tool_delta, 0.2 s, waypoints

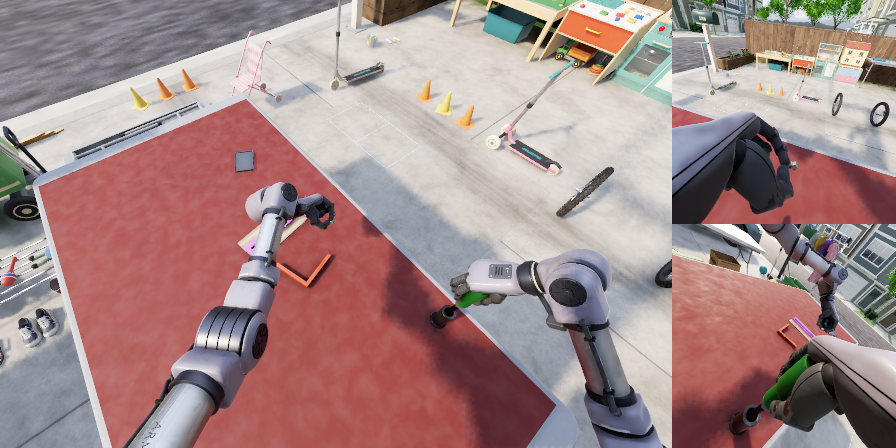R 309 638 194, -2 100 -5, -93 0 37, 23, tips 15 28 124, 22 66 125, 5 67 125, -12 43 56, -28 40 51. L -16 697 441, 58 77 -26, -31 -9 -95, 0, tips 15 -39 108, 21 -51 109, 5 -45 63, -12 -43 56, -28 -40 51. Base. Head 0 58. Camera 1627, 0 85 53, 100 0 0

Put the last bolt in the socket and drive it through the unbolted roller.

R500500474500500500485t503529488i499482494m500484494r500500500l500500500 L500500500t503492496i499509494m500500501r500500501l500500501 B500500500 E501500
